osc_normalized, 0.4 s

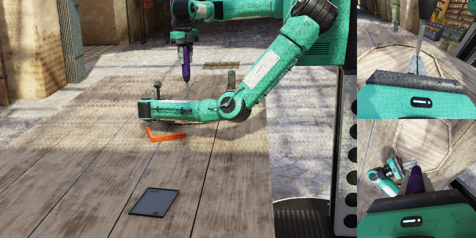R 543 -24 249, -1 0 -100, -71 -70 1, 33. L 547 -15 72, -63 -77 -10, -78 63 0, 2. Base. Camera 268 1773 589, 17 -94 -31, -99 -16 -5

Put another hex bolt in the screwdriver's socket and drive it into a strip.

[0.002, -0.003, 0.029, 0.000, 0.000, 0.000, 0.57, 0.000, 0.000, 0.000, 0.000, 0.000, 0.000, 1.00, 0.000, 0.000, 0.000]
